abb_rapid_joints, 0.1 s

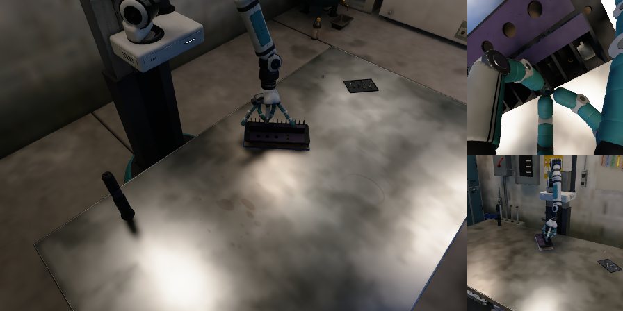R joints -32 52 105 -44 27 -59, 536 208 56, 22 -24 -95, -63 71 -32, 18, tips 0 -15 132, 98 -32 141, 10 15 133, -10 14 133, -107 -37 134. Torso joints 755. Base. Camera 1119 -577 973, -46 46 -76, 72 70 -1
MoveAbsJ [-32.4,51.6,104.9,-44.5,26.9,-58.7], vmax, fine, tool0;
g_MoveTo 17.7;
Set_thumb [0.0,-15.2,132.3];
Set_index [98.0,-31.8,140.9];
Set_middle [10.0,15.1,132.7];
Set_ring [-9.8,14.3,132.7];
Set_little [-106.9,-37.4,133.8];
Set_torso [755.0];
Set_base [0.0,0.0,0.0];

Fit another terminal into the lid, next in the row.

MoveAbsJ [-32.2,52.5,103.1,-40.2,29.2,-60.0], vmax, fine, tool0;
g_MoveTo 2.8;
Set_thumb [0.0,-12.1,130.2];
Set_index [98.5,-31.6,140.2];
Set_middle [7.2,11.7,130.6];
Set_ring [-6.9,12.9,130.4];
Set_little [-102.9,-33.4,137.8];
Set_base [0.0,0.2,0.0];
